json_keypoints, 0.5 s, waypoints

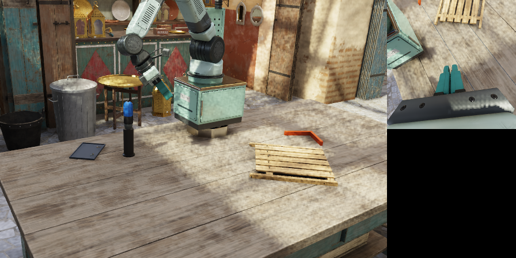R 177 -326 254, 22 56 -80, 93 -37 0, 6. Camera 1391 -1048 645, -77 54 -35, 56 83 4
{"arm": {"points": [150.3, -392.9, 349.7, 164.6, -320.8, 254.0, 188.9, -330.4, 254.0]}}

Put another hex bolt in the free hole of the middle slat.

{"arm": {"points": [274.2, -297.7, 360.9, 256.5, -243.9, 254.6, 276.3, -241.0, 254.6]}}
